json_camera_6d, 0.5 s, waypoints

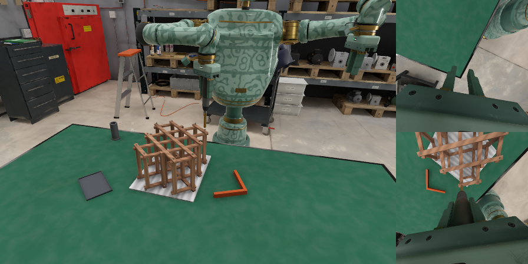R 32 -153 907, 0 88 48, -60 -38 70, 34. L 566 -226 838, -2 89 47, 4 -46 88, 26. Base. Camera 628, 2 -88 -47
{"right": {"position": [0.032, -0.153, 0.907], "rotation": [-0.802, 0.290, -0.523, -0.598, -0.383, 0.704], "gripper": 0.034}, "left": {"position": [0.566, -0.226, 0.838], "rotation": [-0.999, -0.033, 0.030, 0.042, -0.464, 0.885], "gripper": 0.026}, "base": [0.000, 0.000, 0.000]}

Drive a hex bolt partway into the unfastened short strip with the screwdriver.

{"right": {"position": [0.034, -0.148, 0.910], "rotation": [-0.802, 0.290, -0.523, -0.598, -0.383, 0.704], "gripper": 0.024}, "left": {"position": [0.566, -0.226, 0.838], "rotation": [-0.999, -0.033, 0.030, 0.042, -0.464, 0.885], "gripper": 0.026}, "base": [0.000, 0.000, 0.000]}
